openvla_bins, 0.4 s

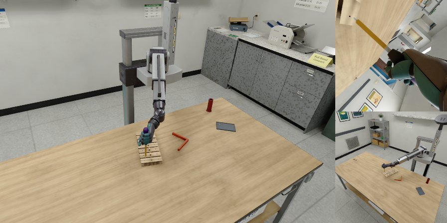R -179 170 1285, -89 29 -35, 45 67 -59, 0, tips 35 65 102, 19 32 73, 5 29 74, -8 26 68, -20 28 66. Base. Camera 1815, 6 -83 -55

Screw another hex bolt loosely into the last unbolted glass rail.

123 138 131 126 129 127 0 128 128 128 128 128 128 128 128 128 128 128 128 128 128 128 128 128 128
